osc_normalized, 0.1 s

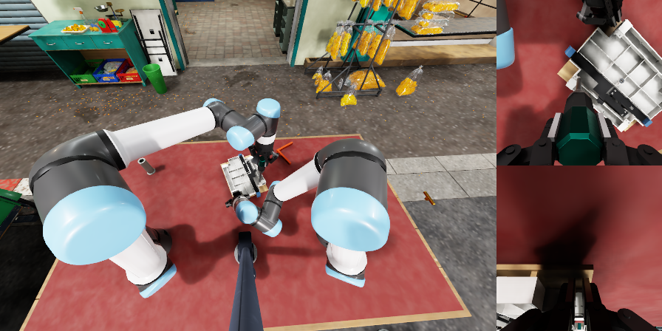R 259 36 33, 55 18 -81, -31 95 0, 8. L 347 -97 236, -2 1 -100, 50 87 0, 33. Camera -89 -5 852, 56 -4 -83, -6 -100 0

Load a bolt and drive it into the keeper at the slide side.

[0.000, 0.000, 0.000, 0.000, 0.000, 0.000, 0.79, 0.000, 0.000, 0.000, 0.000, 0.000, 0.000, 0.99]
